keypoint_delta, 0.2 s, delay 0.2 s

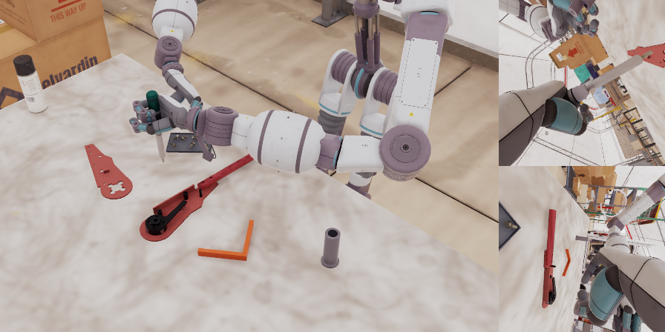R -245 1038 1354, -36 46 -81, 91 -4 -42, 5, tips 24 40 133, 27 77 135, 9 54 93. L -339 889 1194, -96 0 -28, 28 9 -96, 0, tips 47 -76 128, 30 -50 81, 8 -50 80. Base. Camera 1970, -2 66 75, 100 3 0

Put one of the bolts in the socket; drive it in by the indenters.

R495497506513561544520560538t500500500i500500500m500500500 L486558423500501499499501499t499497499i501491492m501495497 B500500500
